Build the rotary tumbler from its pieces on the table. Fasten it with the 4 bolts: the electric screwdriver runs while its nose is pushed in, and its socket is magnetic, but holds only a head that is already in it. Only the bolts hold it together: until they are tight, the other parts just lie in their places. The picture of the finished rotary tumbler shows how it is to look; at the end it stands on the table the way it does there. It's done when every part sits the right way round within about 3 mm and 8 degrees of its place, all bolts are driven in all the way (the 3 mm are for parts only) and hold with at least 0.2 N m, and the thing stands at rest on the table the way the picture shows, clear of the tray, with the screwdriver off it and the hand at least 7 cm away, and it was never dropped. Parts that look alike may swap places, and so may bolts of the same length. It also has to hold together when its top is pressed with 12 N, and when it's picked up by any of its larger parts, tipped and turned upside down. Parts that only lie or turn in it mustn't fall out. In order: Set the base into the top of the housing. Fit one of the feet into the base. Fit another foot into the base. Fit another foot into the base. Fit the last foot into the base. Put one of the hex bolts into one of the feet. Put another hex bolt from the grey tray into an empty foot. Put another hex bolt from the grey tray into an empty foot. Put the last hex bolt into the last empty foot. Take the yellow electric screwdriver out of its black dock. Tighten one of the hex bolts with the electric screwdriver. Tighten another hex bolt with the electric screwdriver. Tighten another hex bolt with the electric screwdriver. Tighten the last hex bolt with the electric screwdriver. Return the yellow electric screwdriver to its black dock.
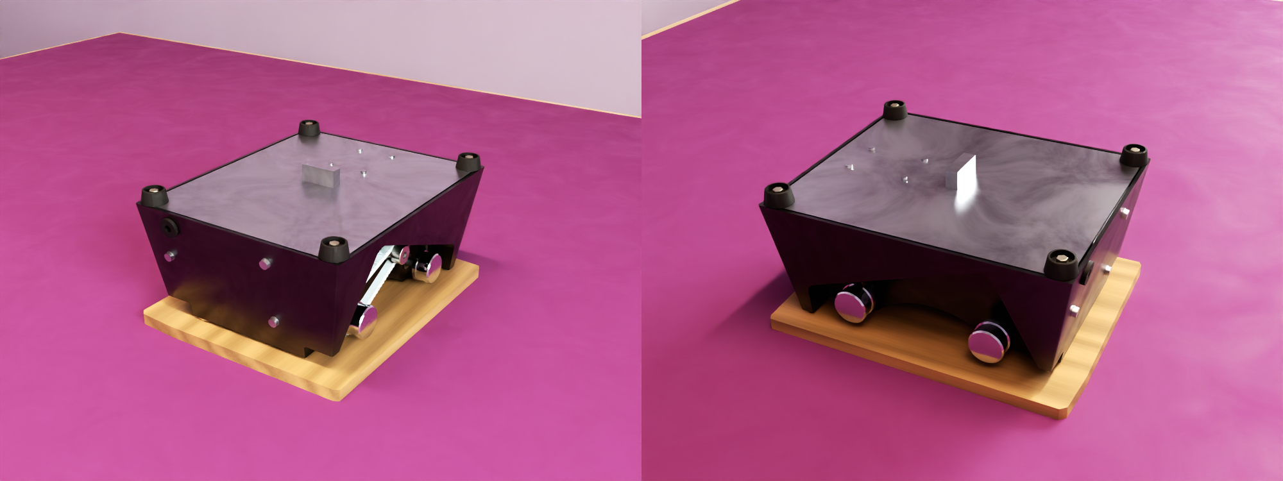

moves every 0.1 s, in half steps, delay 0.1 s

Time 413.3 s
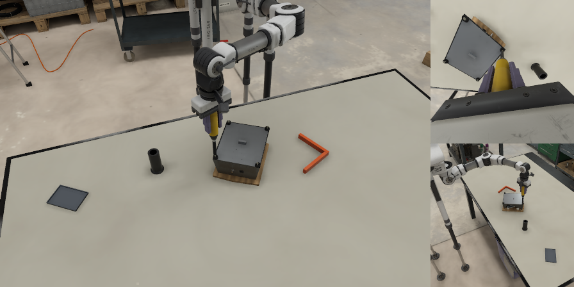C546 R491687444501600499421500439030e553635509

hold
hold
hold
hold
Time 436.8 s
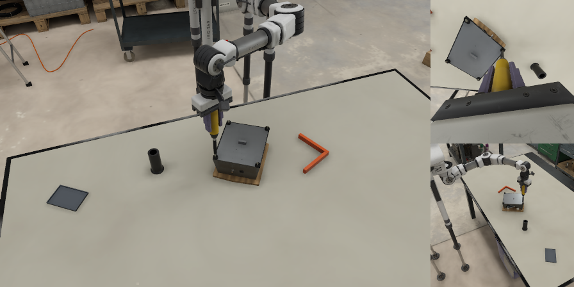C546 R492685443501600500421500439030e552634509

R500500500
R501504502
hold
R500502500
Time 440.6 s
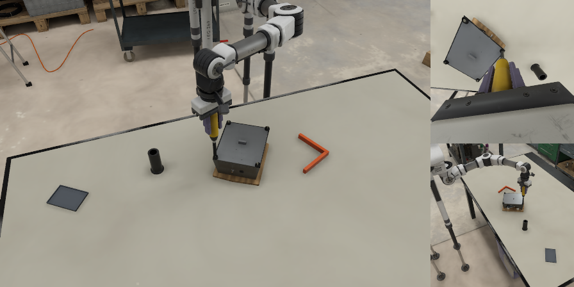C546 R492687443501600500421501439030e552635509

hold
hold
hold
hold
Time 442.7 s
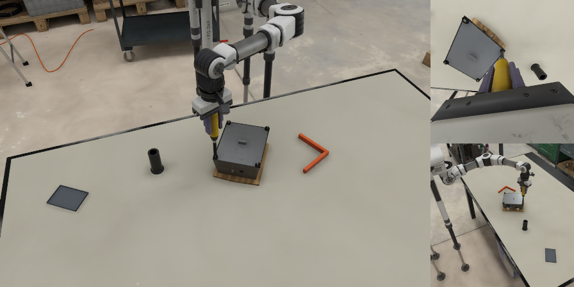C546 R492687443501600500421500439030e552635509

hold
hold
hold
R502498499
hold
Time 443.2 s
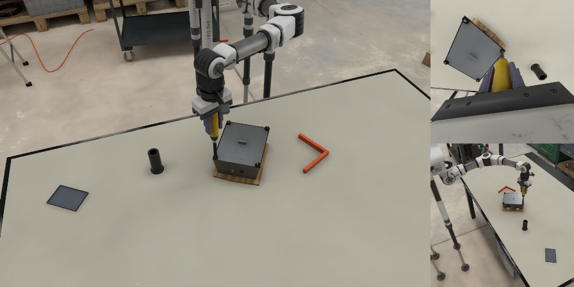C546 R492687443501600500421500439030e552635509

hold
hold
hold
R500500500
R500502500
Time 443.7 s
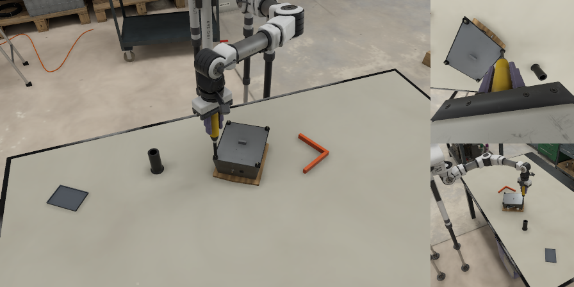C546 R492687443501600500421500439030e552635509

hold
hold
hold
hold
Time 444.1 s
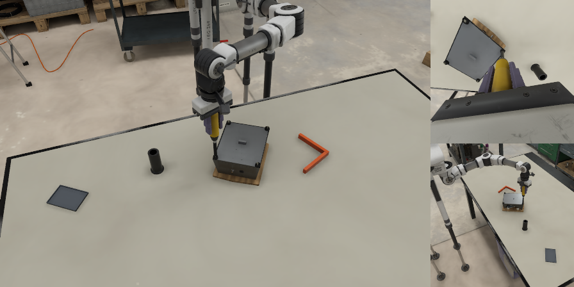C546 R492687443501600500421500439030e552635509

hold
hold
hold
hold
hold
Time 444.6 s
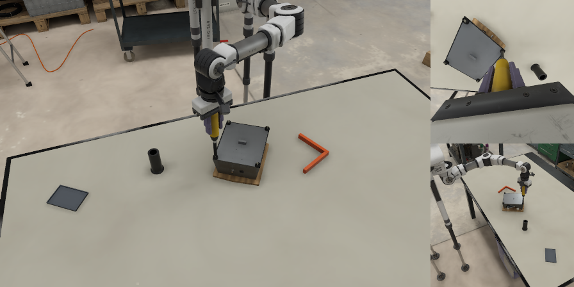C546 R492687443501600500421500439030e552635509

hold
hold
R500504500
R500508500
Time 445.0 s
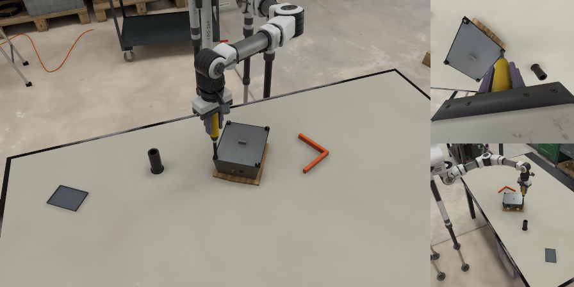C546 R492687443501600500421500439030e552635509

R500512500
hold
hold
hold
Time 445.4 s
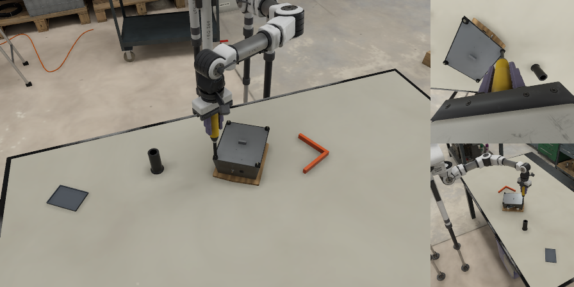C546 R492688443501600500421500439030e553636509

R502508499
hold
R500510500
hold
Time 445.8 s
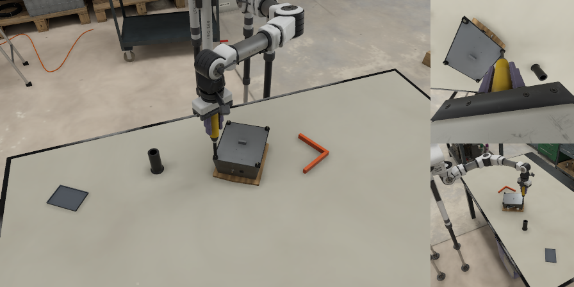C546 R492688443500600500421500439030e553636509

hold
hold
hold
R503510497
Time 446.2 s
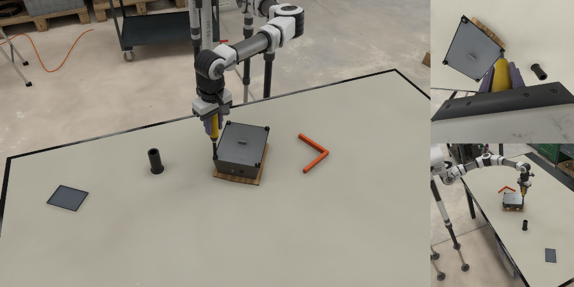C546 R492688443500600500421500439030e553636509

hold
hold
hold
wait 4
R502510499
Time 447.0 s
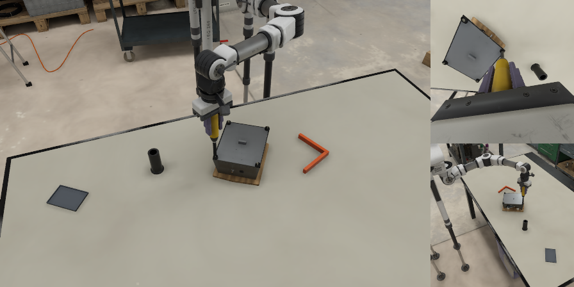C546 R492688443500600500421500439030e553636509

hold
hold
hold
hold
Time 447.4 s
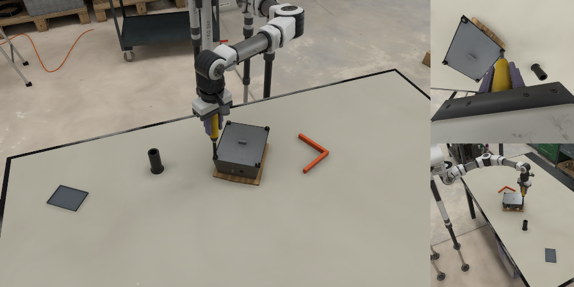C546 R492688443500600500421500439030e553636509

hold
hold
hold
hold
hold
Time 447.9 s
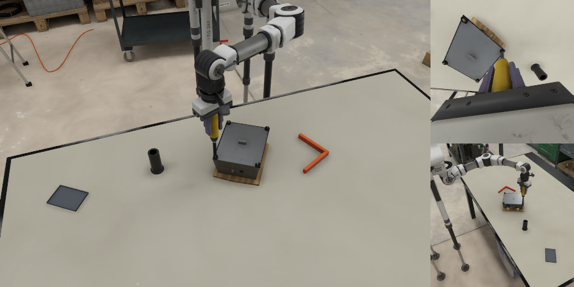C546 R492688443500600500421500439030e553636509

hold
hold
hold
hold
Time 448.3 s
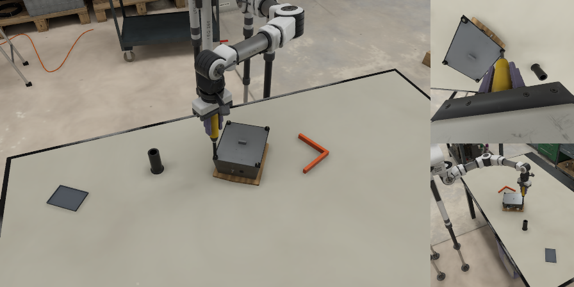C546 R492688443500600500421500439030e553636509

hold
hold
hold
hold
hold
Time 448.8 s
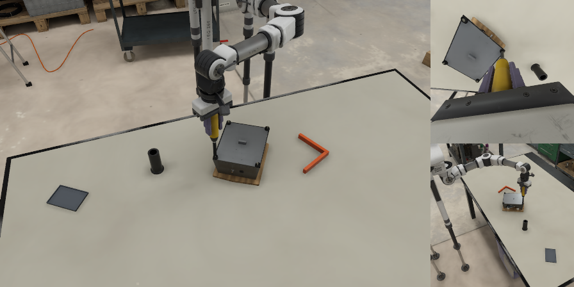C546 R492688443500600500421500439030e553636509

hold
hold
hold
hold
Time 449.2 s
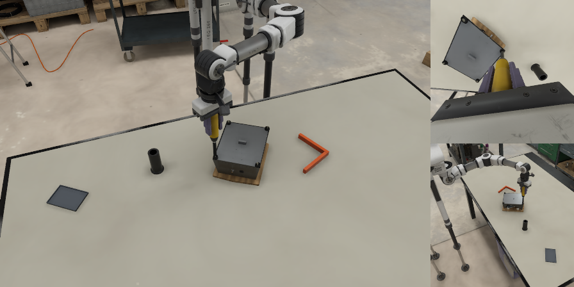C546 R492688443500600500421500439030e553636509

hold
hold
hold
R502504499
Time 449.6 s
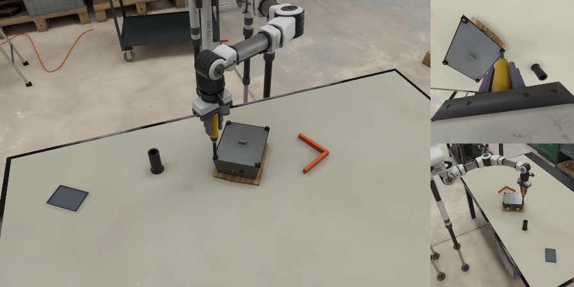C546 R492688443500600500421500439030e553636509

R500490497
R503478495
R508474491
R509472489
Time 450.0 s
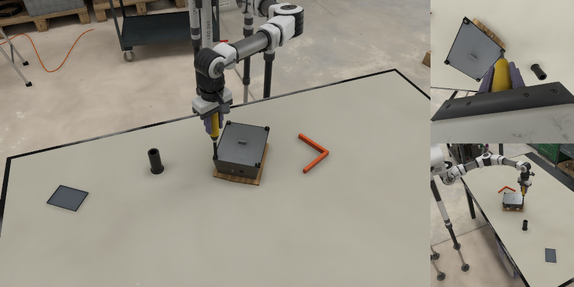C546 R492686442501600500421501439030e552635509

R512482487
R511492488
hold
hold
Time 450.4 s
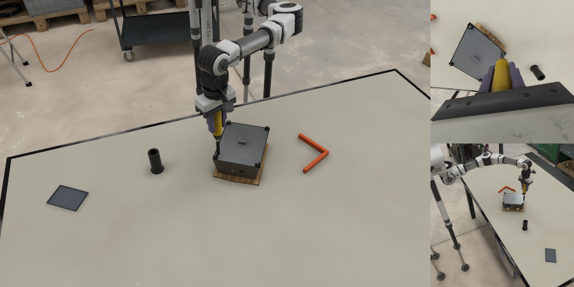C546 R495683440501600500421500439030e551634509

R500498500
hold
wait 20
R494500508
R484500521
